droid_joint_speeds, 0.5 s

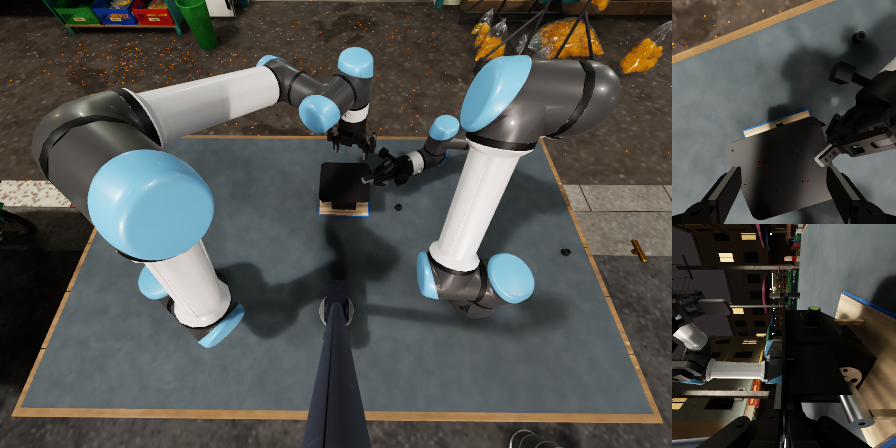R joints -5 31 114 55 29 89, 412 -105 109, -41 91 1, 0 1 -100, 2. L joints 37 16 93 110 90 17, 452 -40 201, 0 -1 -100, -34 -94 1, 83. Camera -99 1 842, 43 0 -90, 1 -100 0

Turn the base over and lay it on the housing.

[0.00, -0.01, 0.00, 0.00, 0.00, 0.00, 1.00, 0.00, 0.00, 0.00, 0.00, 0.00, 0.00, 0.03]
